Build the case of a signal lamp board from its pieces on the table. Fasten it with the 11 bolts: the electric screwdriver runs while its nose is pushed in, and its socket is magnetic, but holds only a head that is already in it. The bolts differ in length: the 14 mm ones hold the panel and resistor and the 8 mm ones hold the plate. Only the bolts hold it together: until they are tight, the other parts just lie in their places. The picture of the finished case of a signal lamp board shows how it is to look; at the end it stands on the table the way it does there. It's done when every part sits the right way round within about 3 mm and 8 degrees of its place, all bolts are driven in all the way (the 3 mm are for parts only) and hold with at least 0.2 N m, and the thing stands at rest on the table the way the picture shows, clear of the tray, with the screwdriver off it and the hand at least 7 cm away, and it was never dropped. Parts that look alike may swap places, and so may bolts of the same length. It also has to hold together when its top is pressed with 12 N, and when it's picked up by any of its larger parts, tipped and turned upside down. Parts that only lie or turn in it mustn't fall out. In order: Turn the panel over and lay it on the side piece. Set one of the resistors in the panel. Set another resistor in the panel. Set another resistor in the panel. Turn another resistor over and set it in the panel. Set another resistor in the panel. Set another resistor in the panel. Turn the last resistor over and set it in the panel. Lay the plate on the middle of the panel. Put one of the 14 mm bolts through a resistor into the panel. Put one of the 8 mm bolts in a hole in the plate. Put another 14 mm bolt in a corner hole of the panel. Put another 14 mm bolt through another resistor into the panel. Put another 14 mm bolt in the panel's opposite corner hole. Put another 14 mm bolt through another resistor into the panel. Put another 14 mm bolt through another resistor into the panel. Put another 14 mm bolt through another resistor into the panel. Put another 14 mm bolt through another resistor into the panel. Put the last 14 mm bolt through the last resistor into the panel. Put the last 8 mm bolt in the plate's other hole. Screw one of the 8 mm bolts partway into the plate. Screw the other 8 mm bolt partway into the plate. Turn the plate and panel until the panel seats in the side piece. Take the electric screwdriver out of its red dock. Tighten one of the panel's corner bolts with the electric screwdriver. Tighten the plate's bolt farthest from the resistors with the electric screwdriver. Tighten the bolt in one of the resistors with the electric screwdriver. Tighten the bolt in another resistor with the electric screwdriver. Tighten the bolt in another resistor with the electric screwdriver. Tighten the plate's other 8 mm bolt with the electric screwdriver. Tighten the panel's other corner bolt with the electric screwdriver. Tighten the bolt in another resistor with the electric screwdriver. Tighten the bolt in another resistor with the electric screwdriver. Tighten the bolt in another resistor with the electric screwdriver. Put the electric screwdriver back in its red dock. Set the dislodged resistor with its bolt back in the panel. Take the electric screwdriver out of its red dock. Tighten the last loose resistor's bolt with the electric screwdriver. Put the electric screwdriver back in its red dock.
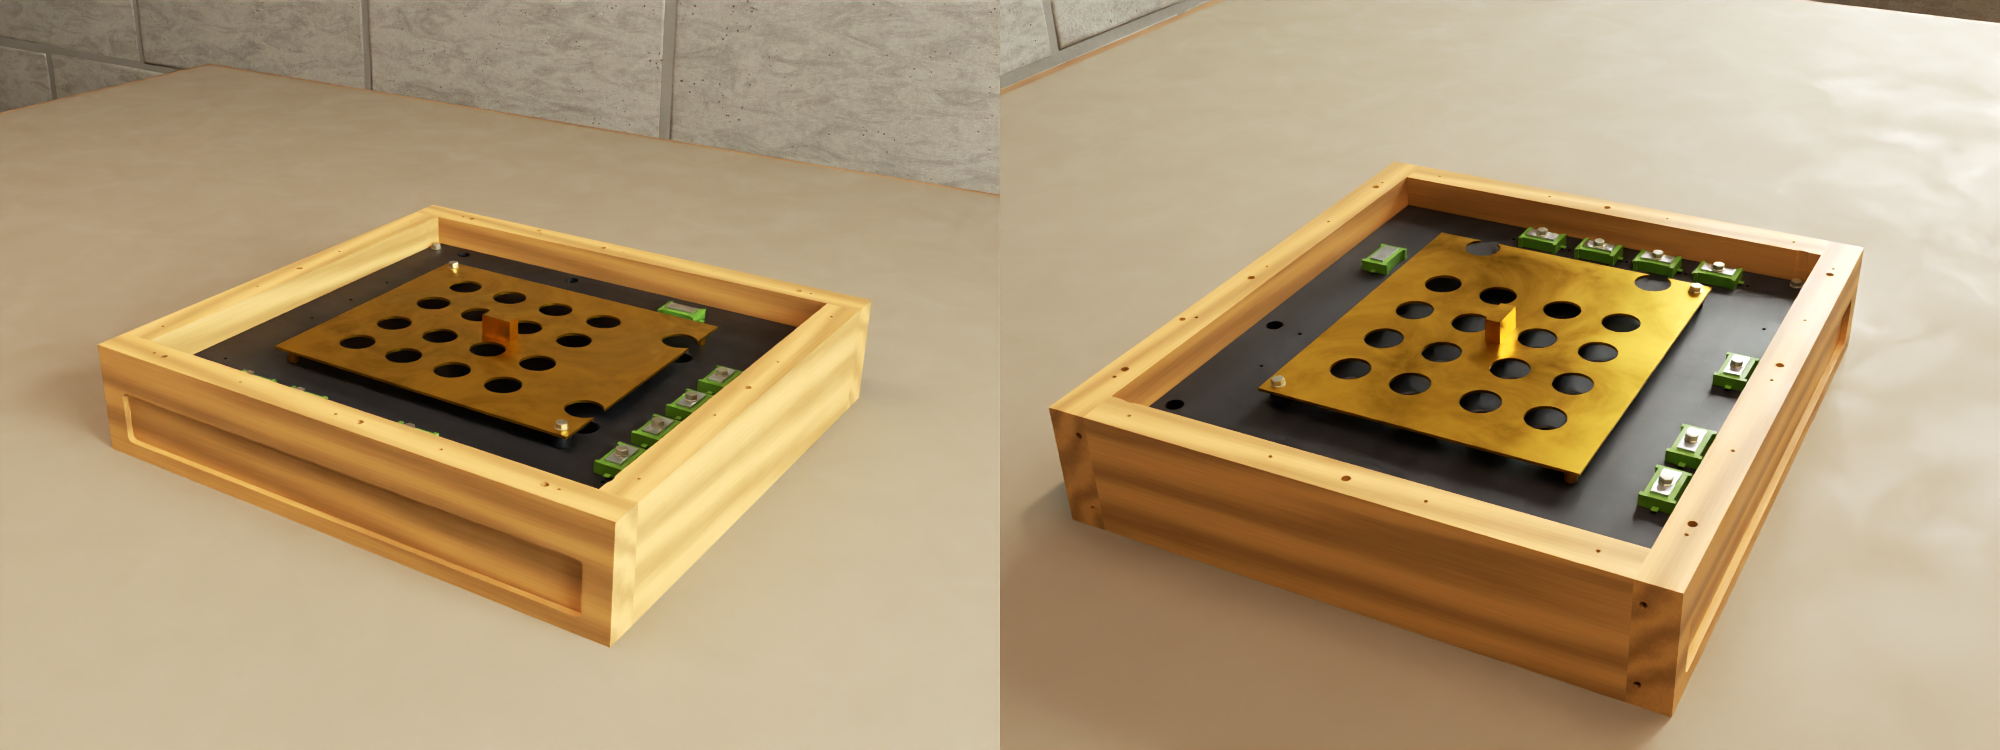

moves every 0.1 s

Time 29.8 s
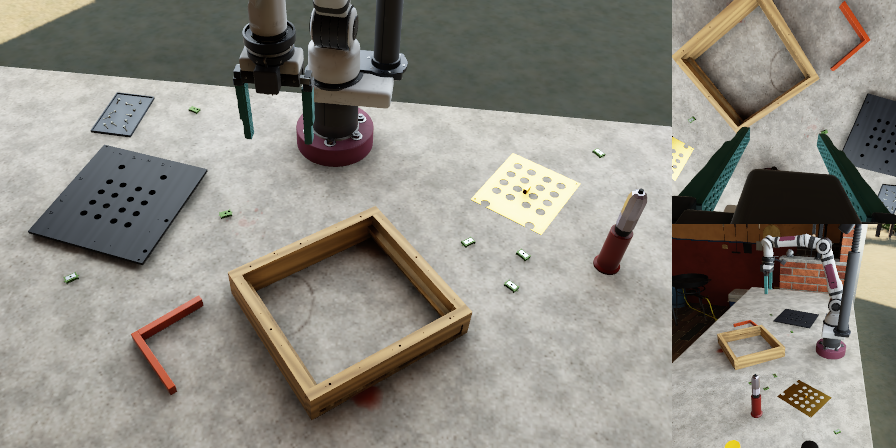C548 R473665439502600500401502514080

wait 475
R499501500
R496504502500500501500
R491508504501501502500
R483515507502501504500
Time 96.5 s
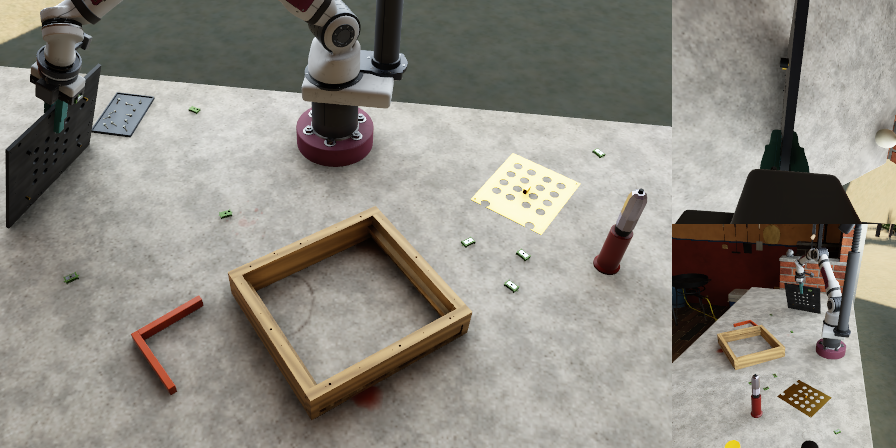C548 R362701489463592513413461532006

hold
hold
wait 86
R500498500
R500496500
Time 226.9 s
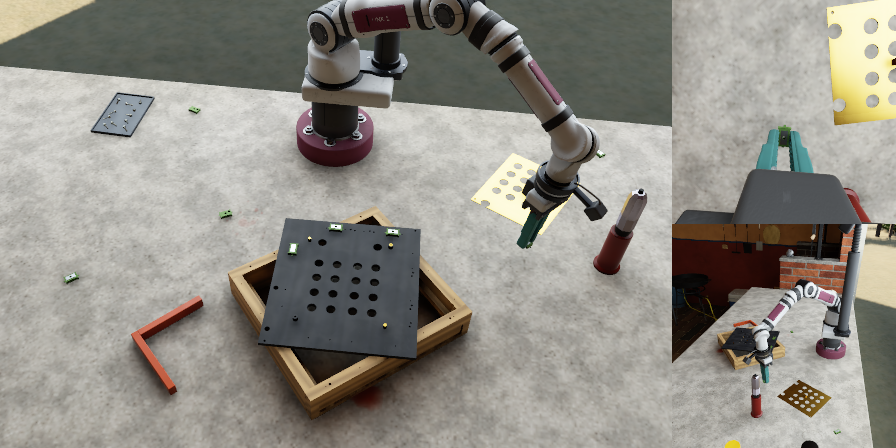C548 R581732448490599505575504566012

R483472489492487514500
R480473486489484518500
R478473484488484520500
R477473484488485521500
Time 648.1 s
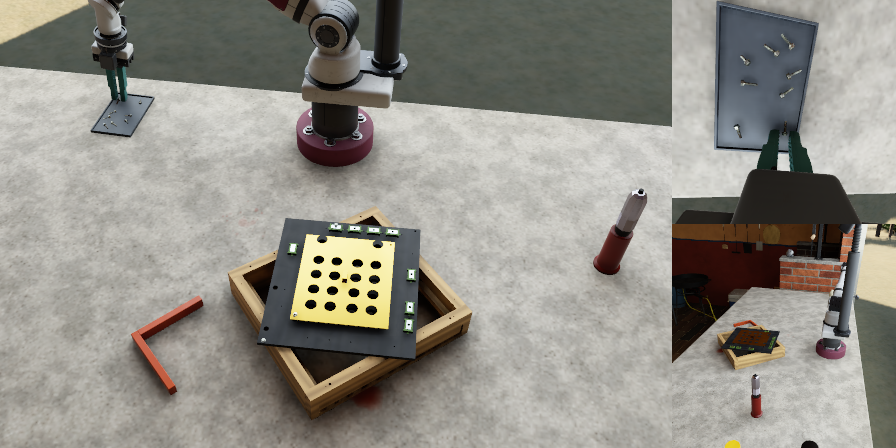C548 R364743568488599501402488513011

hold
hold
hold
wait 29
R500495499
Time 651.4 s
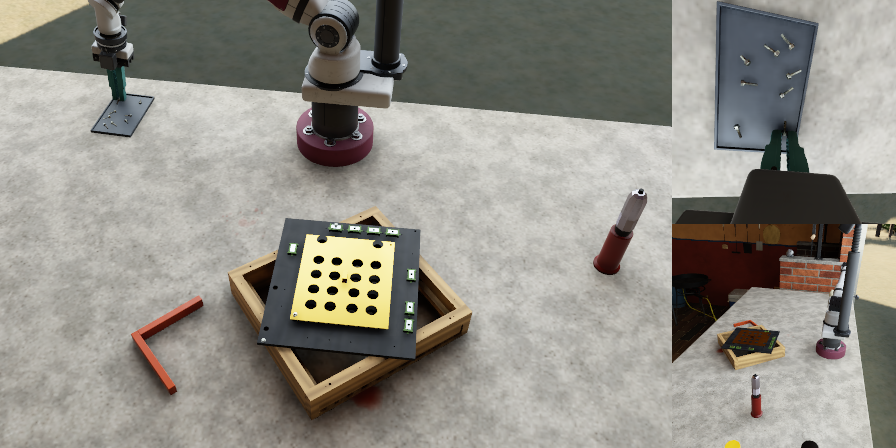C548 R364743568488599501402488513006

R500486497
R499483485501498498500
R499487466503495496500
R500492451504492495500
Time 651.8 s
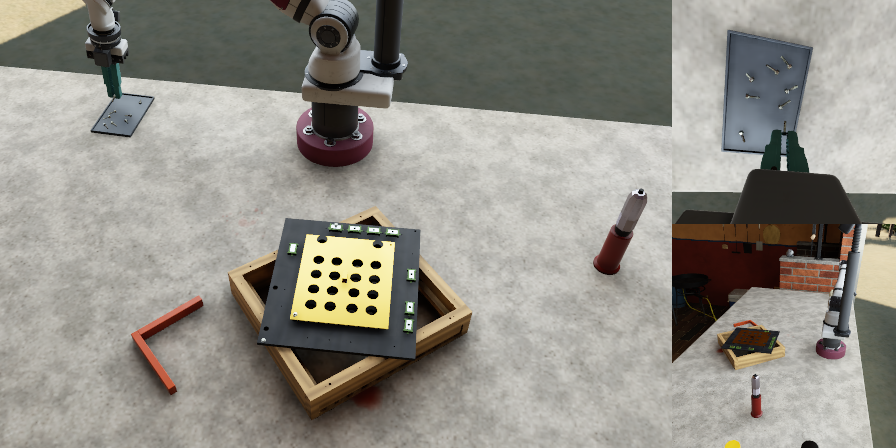C548 R364738564489599502401489511006

R502494443505490495500
R505495441505489495500
R508495439506489495500
R510494440507489495500
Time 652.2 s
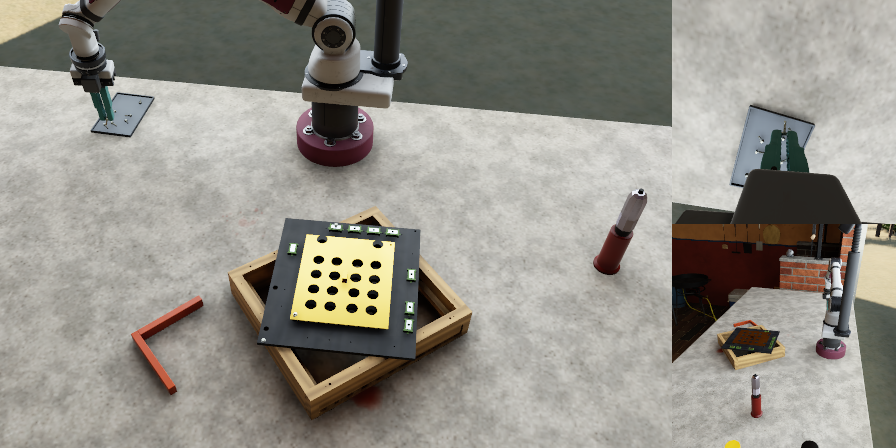C548 R366735540496599510400496495006

R513494443507489496500
R516494446507489497500
R520495446508489498500
R522496448508489498500
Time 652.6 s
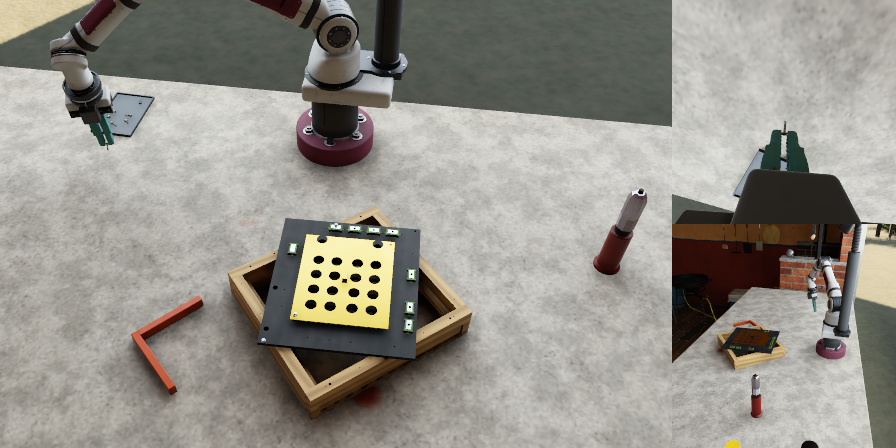C548 R372732516498598521402502479006

R523497450508489499500
R525498451509489500500
R527498452509489501500
R529497454509488502500
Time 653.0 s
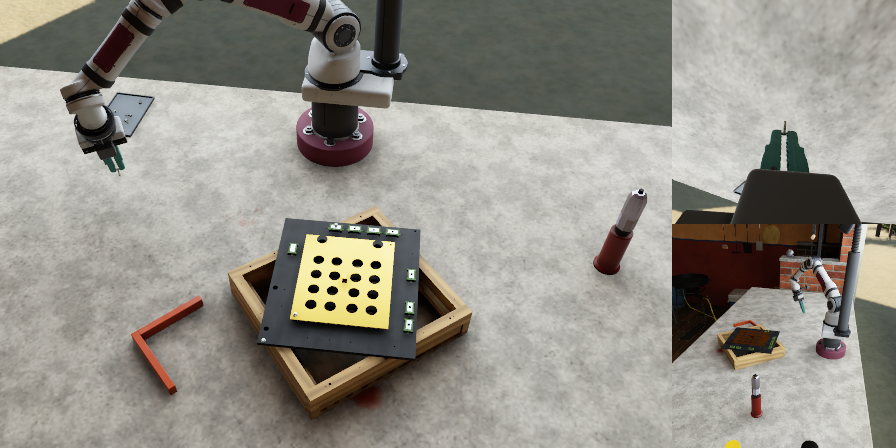C548 R383731495493594534407506463006

R530496457509488502500
R532496459509488503500
R534496462508487504500
R537495465508487505500
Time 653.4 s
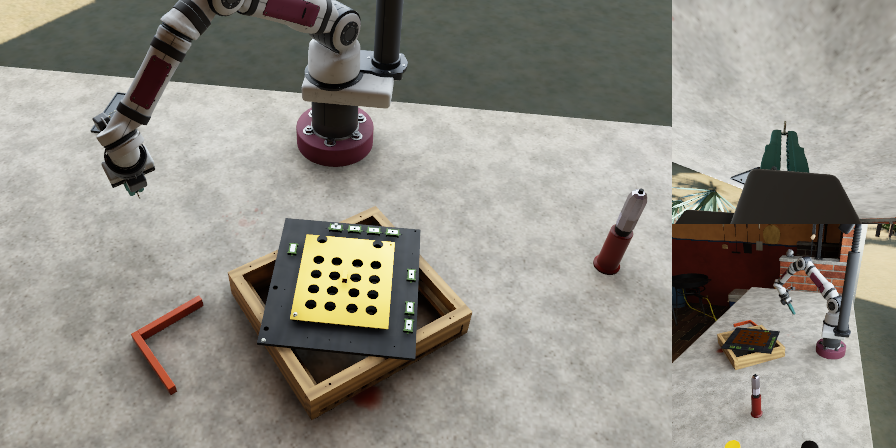C548 R398729475479587545416508446006

R538495466508487506500
R539495469508486507500
R541495472507486507500
R541495473506486508500
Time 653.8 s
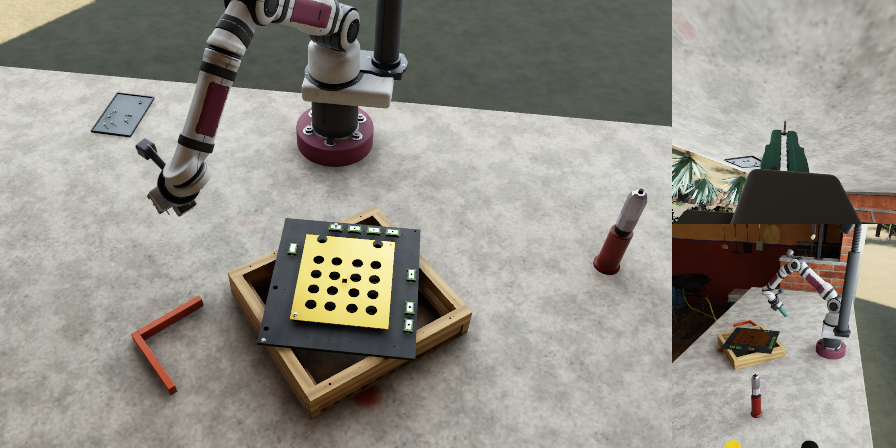C548 R413727463462579548427506432006

R541495475506485509500
R542496477506484509500
R542496480505484509500
R542496483504484510500
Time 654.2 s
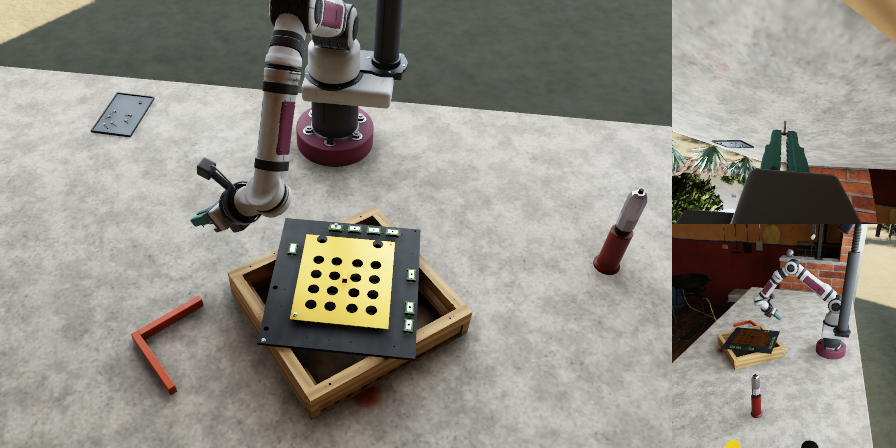C548 R433724452438566542446503416006

R542494484503483510500
R542492486503482510500
R543492488502482511500
R544493490501481511500
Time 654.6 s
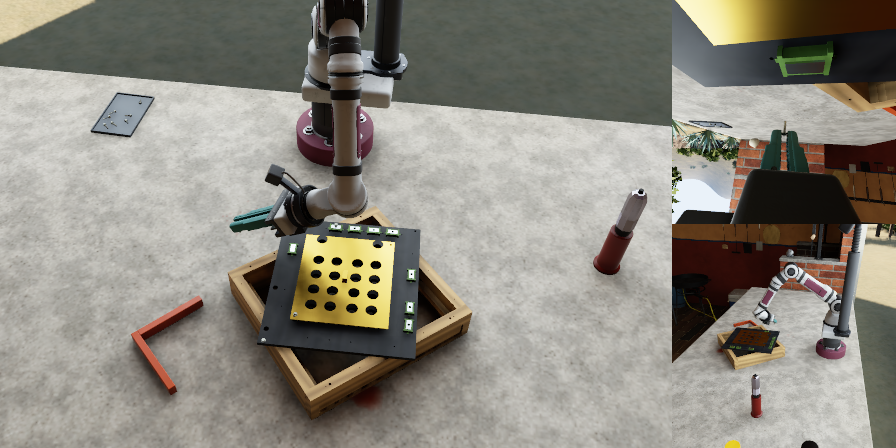C548 R452721446419553525470499405006

R543494493501480511500
R542494495500480511500
R542494497500479510500
R542494499499478510500
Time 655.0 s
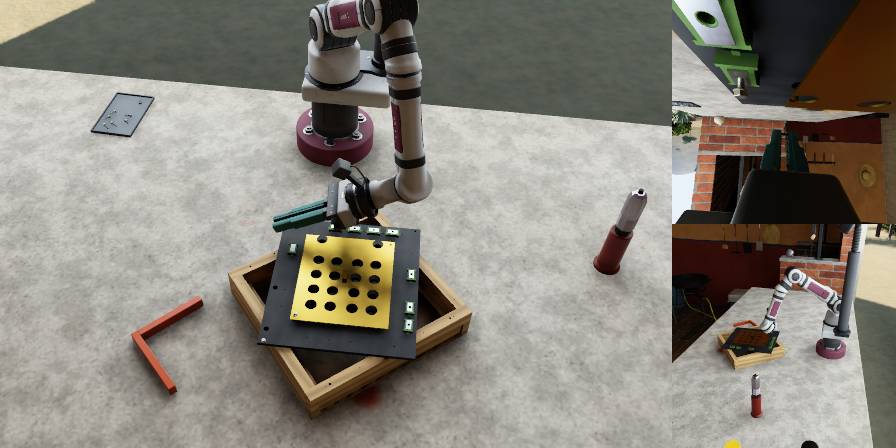C548 R468718444408540501497496400006

R542494500498477510500
R542494503498477509500
R541494506498476509500
R540495508498475509500
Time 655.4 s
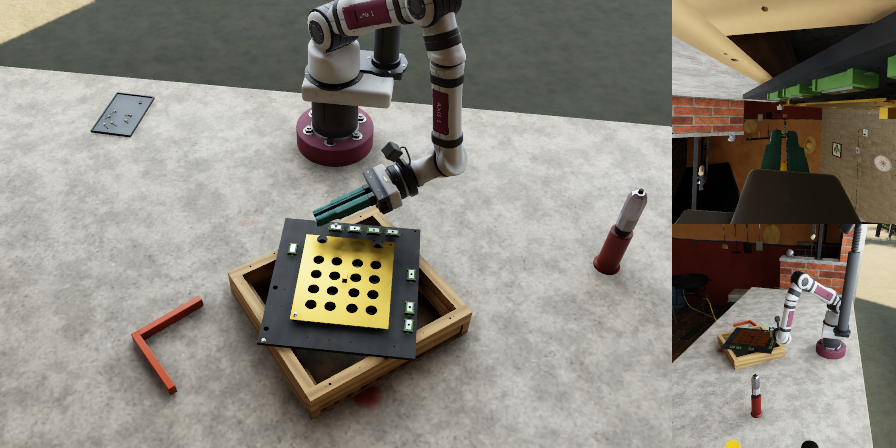C548 R488715445410525464536495407006

R538496510498475508500
R532500509498479506500
R521508506499486504500
R511513504500493503500
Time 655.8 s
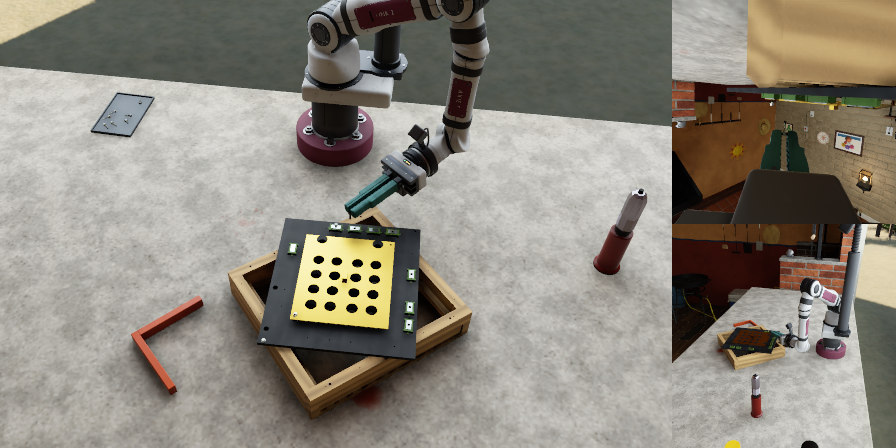C548 R501715449424515437563497423006

R504514502500497501500
R500510500
R499505500
hold
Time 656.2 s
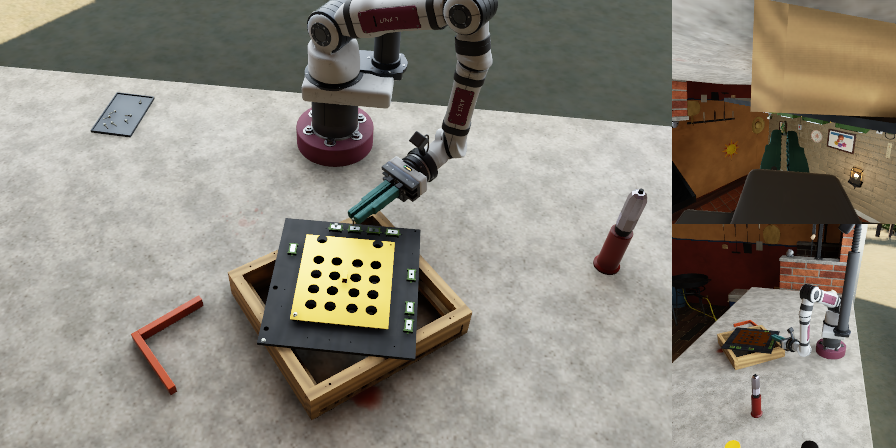C548 R502719449425514435565498424006

hold
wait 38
R501501499
R502501499
R502502499
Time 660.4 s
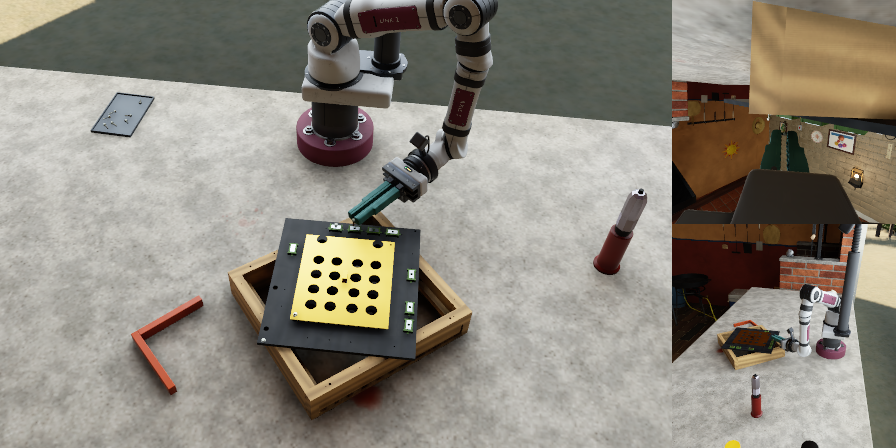C548 R502720449425514435565498424006

R501502499
R501502499
hold
hold
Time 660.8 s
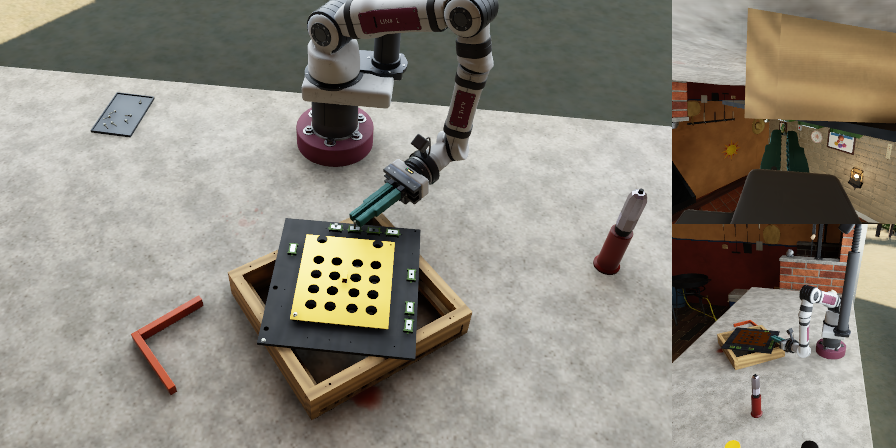C548 R503720449425514435565498424006

hold
R500501501
hold
hold
hold
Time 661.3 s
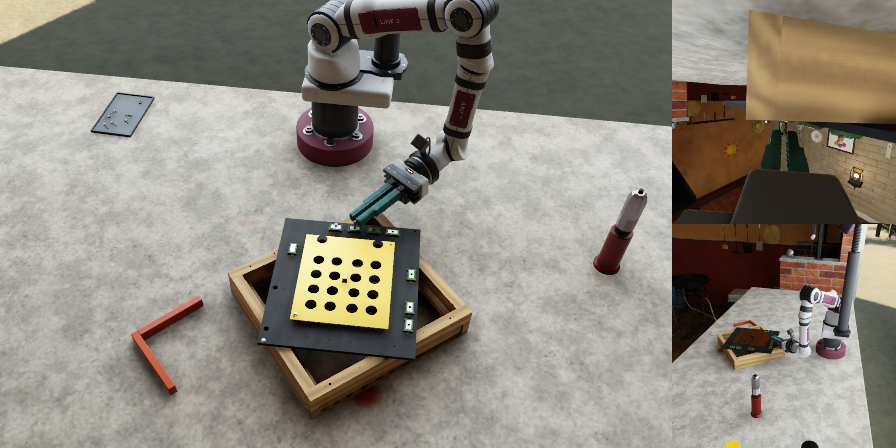C548 R503721449425514435565497424006

R500501499
hold
hold
R501502499
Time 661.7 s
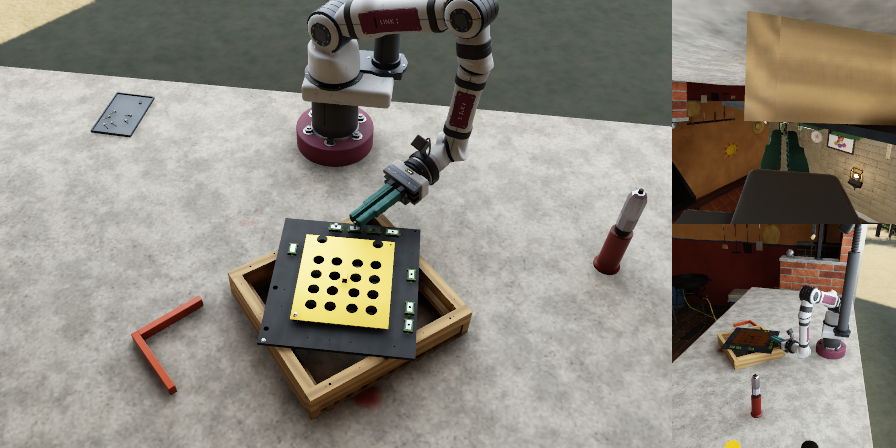C548 R503721449425514435565498424006

R500502500
R499503500
R500503500
R500502500
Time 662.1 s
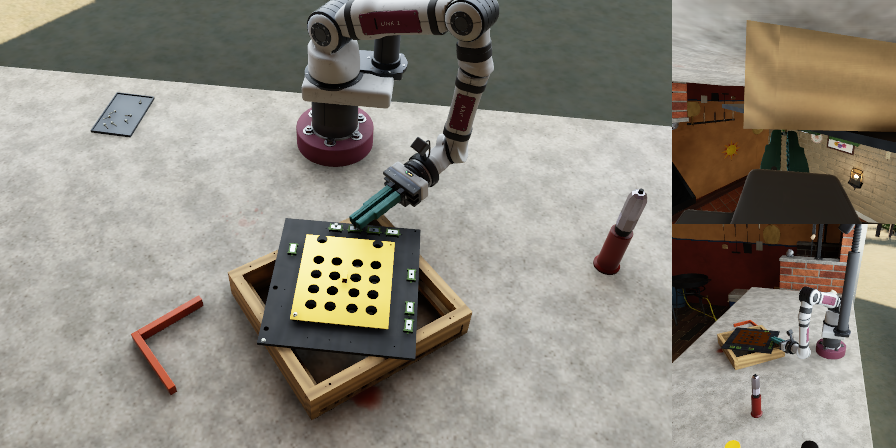C548 R503722449425514435565498424006

R500502500
hold
R501500499
hold
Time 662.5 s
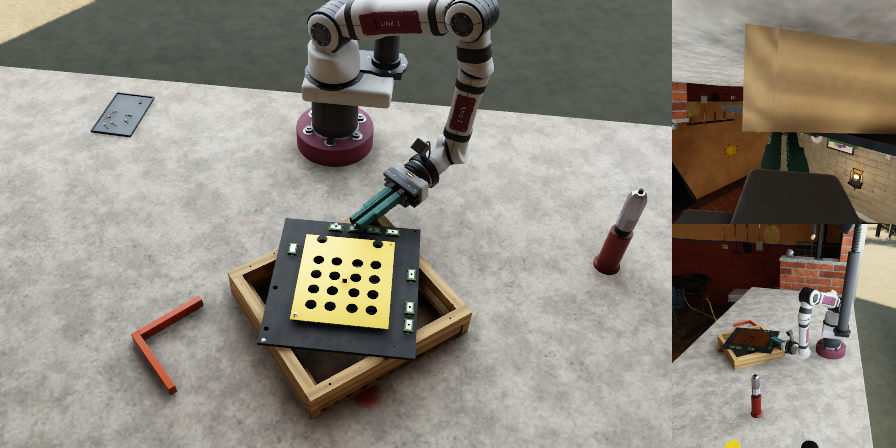C548 R503722448425514435565498424006

R500500500
R500501501
hold
R499500501
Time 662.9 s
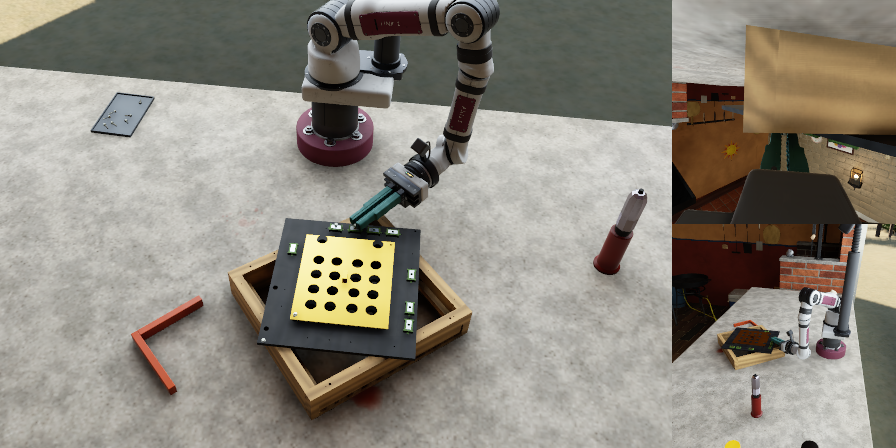C548 R503723449425514435565498424006

hold
R499500500
R500501499
hold
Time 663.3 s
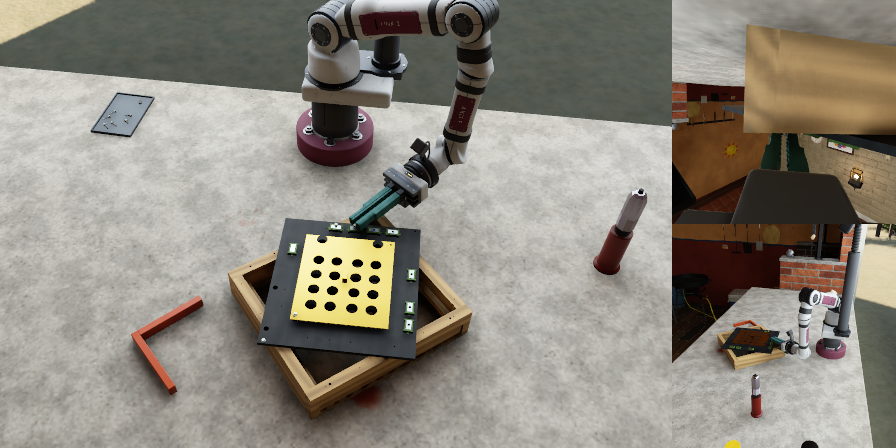C548 R503723449425514435565498424006

hold
R500500500
R501500500
hold
R501500501
R500501501
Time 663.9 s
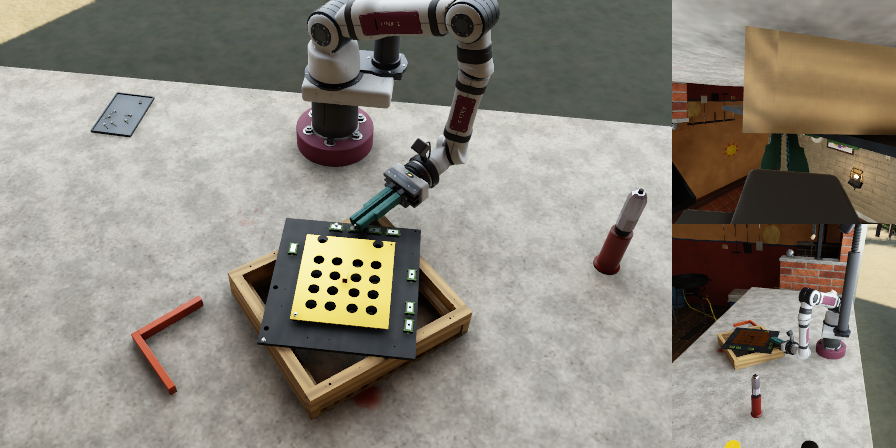C548 R503723449425514435565497424006

R499501501
R500500500500500500500
R499500500
hold
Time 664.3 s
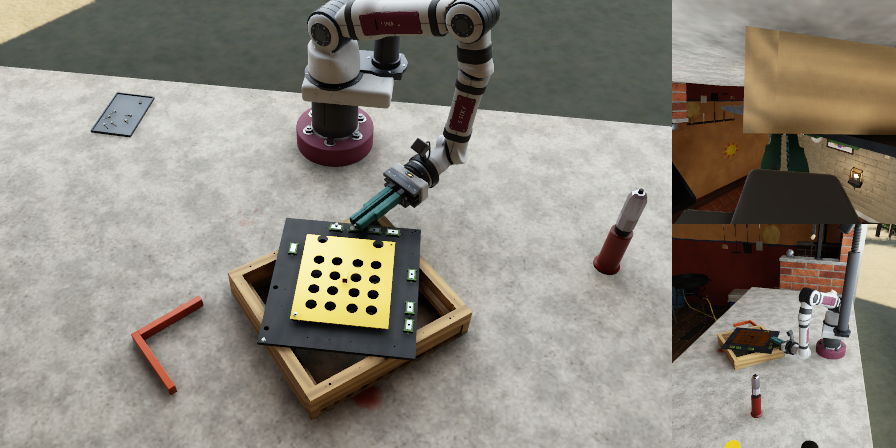C548 R503723449425514435565497424006

hold
hold
hold
hold
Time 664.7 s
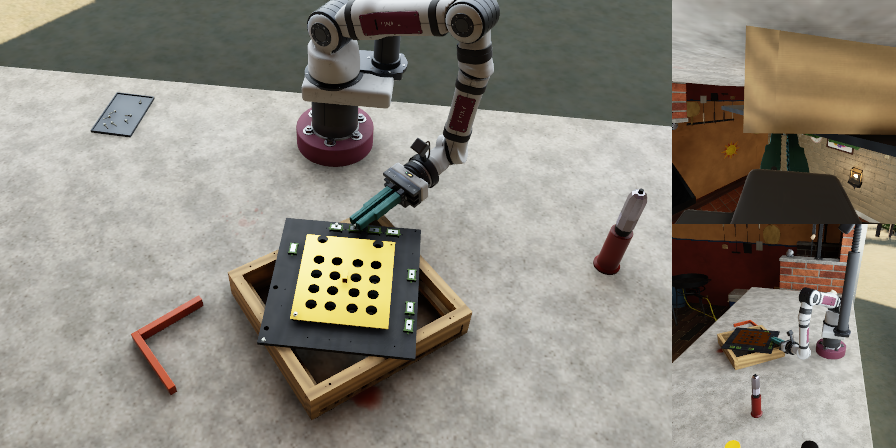C548 R503723449425514435565497424006

R499501500501500500515
R499501501501500500507
hold
R500498500
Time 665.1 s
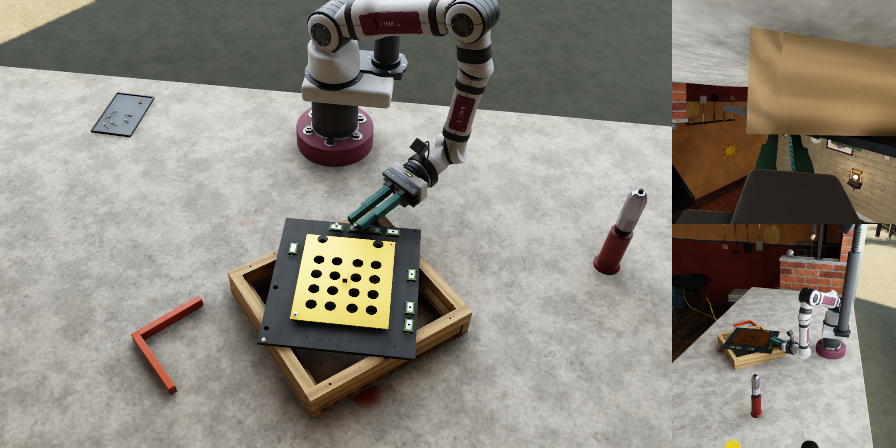C548 R503723449425514435566498424013

R500494500
R500491500
R500490500
R500493500
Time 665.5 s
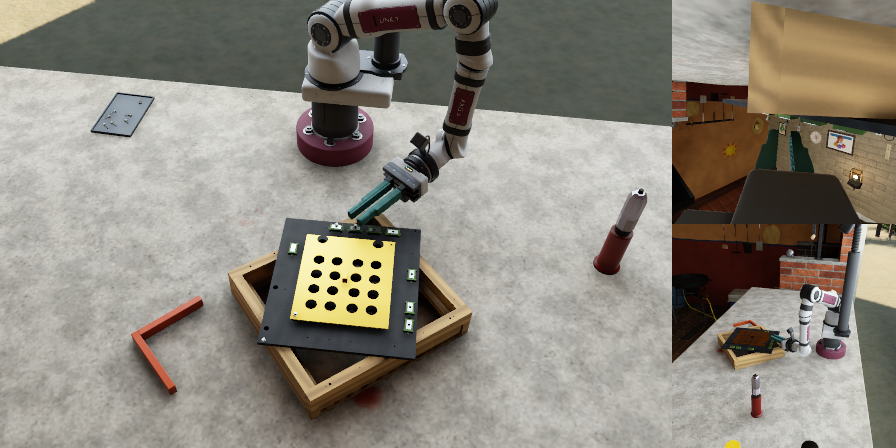C548 R503719449425515435566498425013

hold
hold
hold
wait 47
R500497499
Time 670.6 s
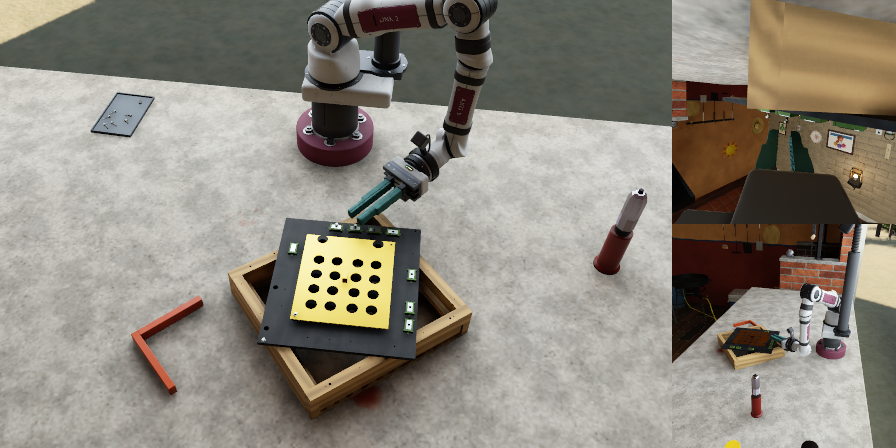C548 R503719449425514435566498424013

R500489499500501500500
R496483499499503499500
R486485496495510494500
R476491493491517489500
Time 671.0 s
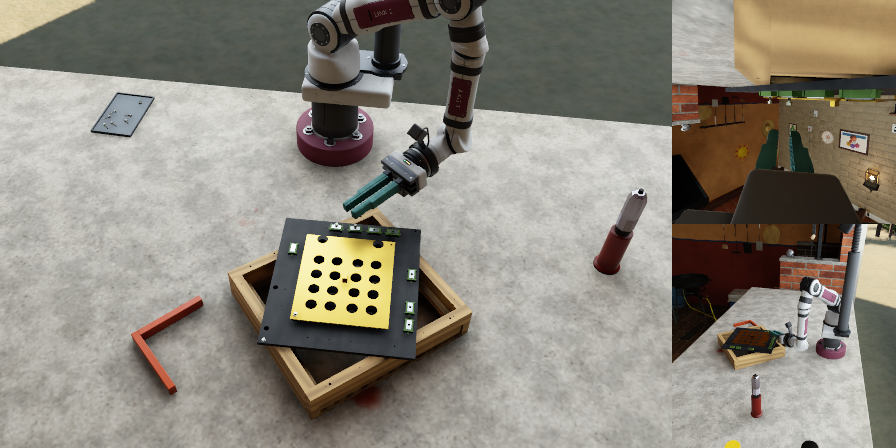C548 R500714448422516440560493420013

R468496493489522487500
R464500494488524487500
R463503497487525487500
R463504499486525487500
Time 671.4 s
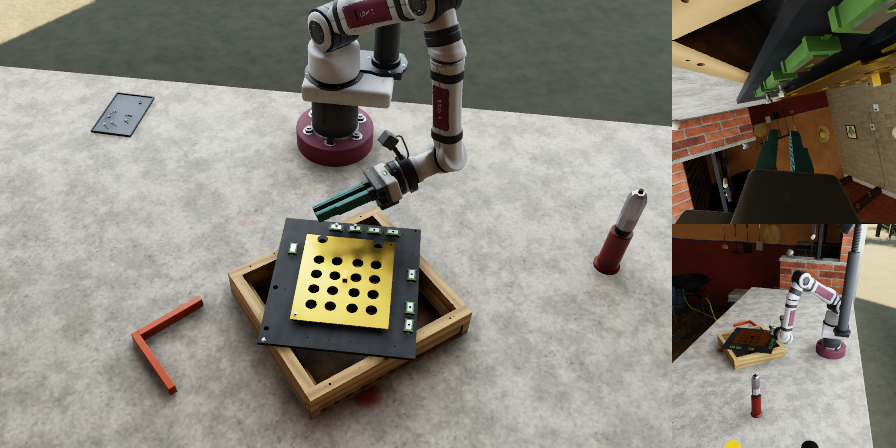C548 R484714445408526470521467408013

R462503500485525488500
R462502501485525489500
R462503503485525491500
R462502504484525492500
